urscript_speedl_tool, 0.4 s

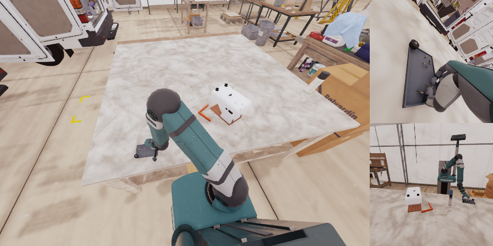R -224 802 382, 4 99 17, -88 -5 48, 6, tips 18 32 106, 18 62 108, 6 44 75. Base. Camera 801, 0 80 59, 100 0 0

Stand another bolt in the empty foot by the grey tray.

speedl(in_tool([0.000, 0.001, 0.001, 0.00, 0.00, 0.00]), a=5)
rq_move(255)
set_thumb([0.000, 0.008, -0.004])
set_index([0.001, -0.009, -0.004])
set_middle([-0.001, 0.000, -0.012])
set_base([0.000, 0.000, 0.000])
